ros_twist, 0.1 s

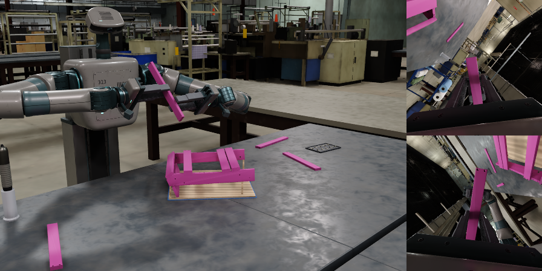R 501 -14 360, 0 100 0, -71 0 -71, 29. L 544 6 315, 2 -100 1, 71 2 70, 42. Base. Camera 1748 -940 582, -72 65 -24, 67 74 -1

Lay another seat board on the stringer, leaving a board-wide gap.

right_twist: {linear: {x: 0.000, y: 0.000, z: 0.000}, angular: {x: 0.00, y: 0.00, z: 0.00}}
right_gripper: {position: 0.019}
left_twist: {linear: {x: -0.001, y: -0.001, z: 0.004}, angular: {x: -0.01, y: -0.04, z: 0.00}}
left_gripper: {position: 0.042}
cmd_vel: {linear: {x: 0.000, y: 0.000}, angular: {z: 0.00}}
